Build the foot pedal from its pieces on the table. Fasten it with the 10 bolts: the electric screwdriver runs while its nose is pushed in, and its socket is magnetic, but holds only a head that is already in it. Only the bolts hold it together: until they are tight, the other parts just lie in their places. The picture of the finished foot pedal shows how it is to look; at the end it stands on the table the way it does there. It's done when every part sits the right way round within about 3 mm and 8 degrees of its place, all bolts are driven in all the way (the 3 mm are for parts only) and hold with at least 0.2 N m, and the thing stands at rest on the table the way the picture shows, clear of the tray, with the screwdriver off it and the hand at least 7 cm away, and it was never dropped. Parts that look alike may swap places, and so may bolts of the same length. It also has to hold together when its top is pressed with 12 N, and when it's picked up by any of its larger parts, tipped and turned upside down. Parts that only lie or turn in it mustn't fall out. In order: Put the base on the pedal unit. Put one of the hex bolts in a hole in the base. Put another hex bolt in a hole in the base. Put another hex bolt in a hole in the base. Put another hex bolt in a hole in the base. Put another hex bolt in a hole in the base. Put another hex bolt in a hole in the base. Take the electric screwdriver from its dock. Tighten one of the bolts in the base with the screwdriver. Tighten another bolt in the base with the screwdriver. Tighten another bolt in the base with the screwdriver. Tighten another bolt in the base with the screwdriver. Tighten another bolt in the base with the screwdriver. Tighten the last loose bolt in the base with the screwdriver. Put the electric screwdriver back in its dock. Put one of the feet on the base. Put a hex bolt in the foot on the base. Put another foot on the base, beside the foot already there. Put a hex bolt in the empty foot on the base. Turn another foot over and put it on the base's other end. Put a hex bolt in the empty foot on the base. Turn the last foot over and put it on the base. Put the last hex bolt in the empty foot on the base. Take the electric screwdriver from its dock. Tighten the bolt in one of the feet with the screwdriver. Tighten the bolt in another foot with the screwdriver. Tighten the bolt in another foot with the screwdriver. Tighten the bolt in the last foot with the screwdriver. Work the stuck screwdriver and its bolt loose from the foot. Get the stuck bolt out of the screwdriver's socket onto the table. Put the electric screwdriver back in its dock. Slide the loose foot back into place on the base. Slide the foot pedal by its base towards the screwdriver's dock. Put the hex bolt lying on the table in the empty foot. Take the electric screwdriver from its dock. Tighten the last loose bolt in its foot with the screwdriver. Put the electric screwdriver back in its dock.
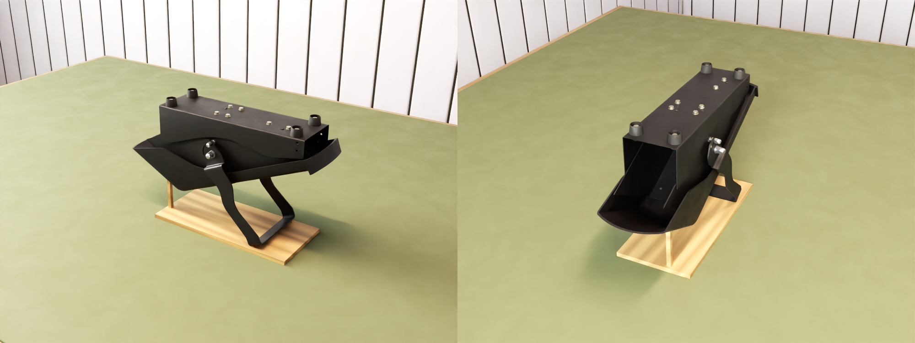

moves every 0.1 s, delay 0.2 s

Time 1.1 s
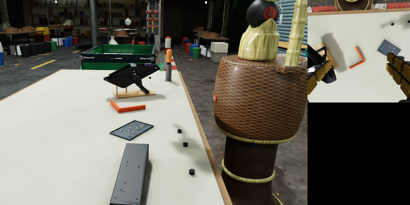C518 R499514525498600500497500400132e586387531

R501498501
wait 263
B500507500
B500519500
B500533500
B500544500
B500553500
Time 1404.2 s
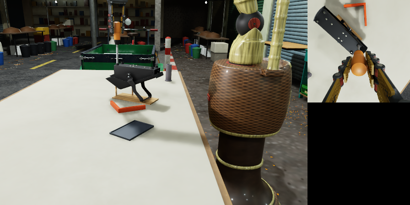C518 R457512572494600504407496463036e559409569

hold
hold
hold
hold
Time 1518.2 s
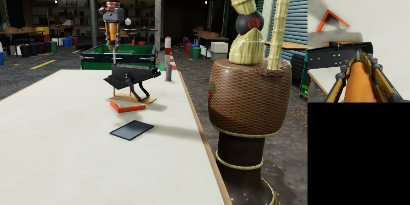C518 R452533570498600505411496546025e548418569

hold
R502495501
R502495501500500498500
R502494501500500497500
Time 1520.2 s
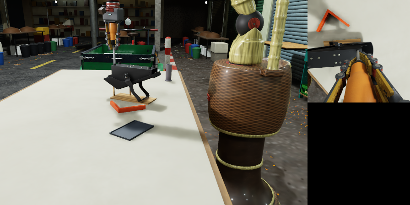C518 R452533570499600505411497546025e548418569

hold
hold
hold
hold
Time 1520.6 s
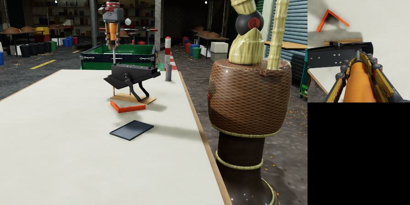C518 R452533570499600505411497546025e548418569

hold
hold
hold
hold
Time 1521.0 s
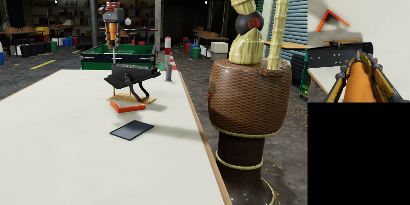C518 R452533570499600505411497546025e548418569

hold
hold
hold
hold
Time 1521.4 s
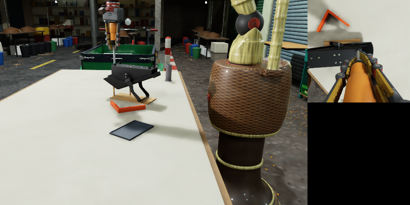C518 R452533570499600505411497546025e548418569

hold
R502494501500500497500
R502494501500500496500
hold
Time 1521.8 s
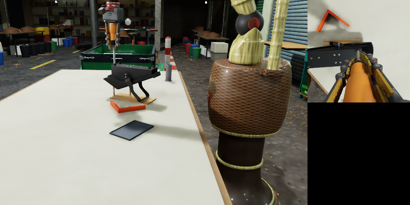C518 R452533570499600505411497546025e548418569

hold
R502494501499500497500
hold
hold
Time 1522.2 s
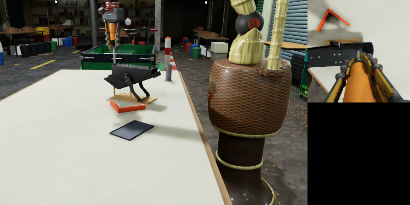C518 R452533570500600506411497546025e547418569

hold
hold
hold
hold
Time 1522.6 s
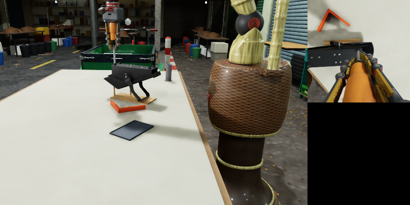C518 R452533570500600505411498546025e547418569

hold
hold
R502494501
hold
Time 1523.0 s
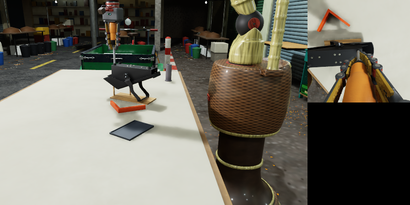C518 R452533570500600505411498546025e548418569

hold
hold
hold
hold
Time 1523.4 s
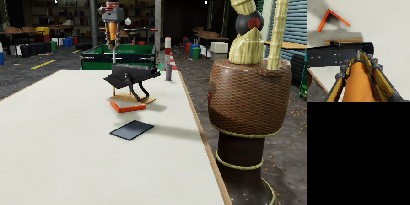C518 R452532570500600505411498546025e548418569

hold
hold
hold
hold
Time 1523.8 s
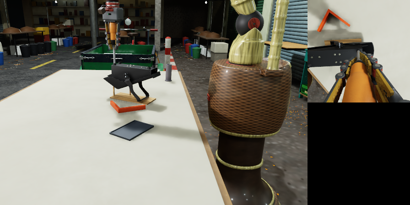C518 R452532570500600505411498546025e548418569

hold
hold
hold
hold
